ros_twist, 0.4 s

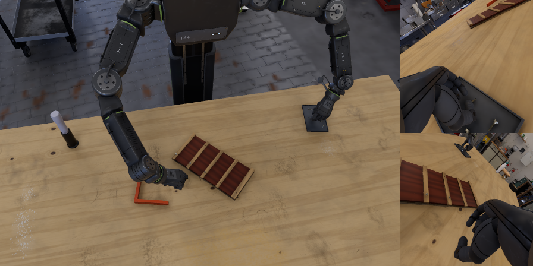R 575 -182 108, -1 0 -100, 0 100 0, 12, tips 14 22 90, 14 56 92, 5 36 62, -8 34 55, -18 33 50. L 322 477 18, -16 -23 -96, -83 56 0, 4, tips 15 -27 90, 15 -52 92, 5 -36 62, -9 -33 55, -18 -33 50. Base. Camera 1078 -196 1200, -54 11 -84, 19 98 1

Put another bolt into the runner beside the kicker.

right_twist: {linear: {x: 0.000, y: 0.000, z: 0.000}, angular: {x: 0.00, y: 0.00, z: 0.00}}
right_gripper: {position: 0.012}
right_thumb: {thumb_x: 0.000, thumb_y: 0.000, thumb_z: 0.000}
right_index: {index_x: 0.000, index_y: 0.000, index_z: 0.000}
right_middle: {middle_x: 0.000, middle_y: 0.000, middle_z: 0.000}
right_ring: {ring_x: 0.000, ring_y: 0.000, ring_z: 0.000}
right_little: {little_x: 0.000, little_y: 0.000, little_z: 0.000}
left_twist: {linear: {x: -0.002, y: -0.009, z: -0.037}, angular: {x: 0.00, y: 0.00, z: 0.00}}
left_gripper: {position: 0.004}
left_thumb: {thumb_x: 0.000, thumb_y: 0.000, thumb_z: 0.000}
left_index: {index_x: 0.000, index_y: 0.000, index_z: 0.000}
left_middle: {middle_x: 0.000, middle_y: 0.000, middle_z: 0.000}
left_ring: {ring_x: 0.000, ring_y: 0.000, ring_z: 0.000}
left_little: {little_x: 0.000, little_y: 0.000, little_z: 0.000}
cmd_vel: {linear: {x: 0.000, y: 0.000}, angular: {z: 0.000}}
